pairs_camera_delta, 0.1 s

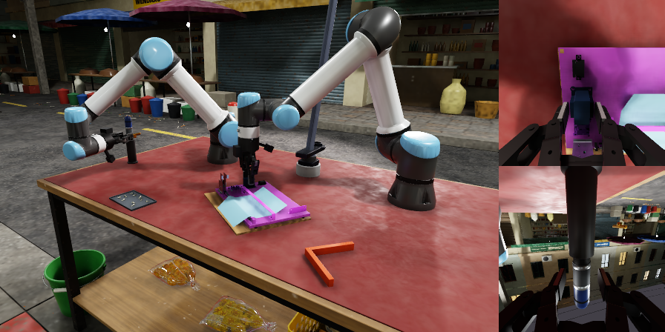R -560 -136 1530, 36 -29 89, -93 -11 34, 49. L -3 38 1242, 0 95 31, 40 28 -87, 40. Camera 482, 0 -95 -31

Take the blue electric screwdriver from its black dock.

R: position x=+4 y=-5 z=+12 rotation rx=-0.1 ry=-0.1 rz=+0.0 | L: position x=+0 y=+0 z=+0 rotation rx=+0.0 ry=+0.0 rz=-0.1
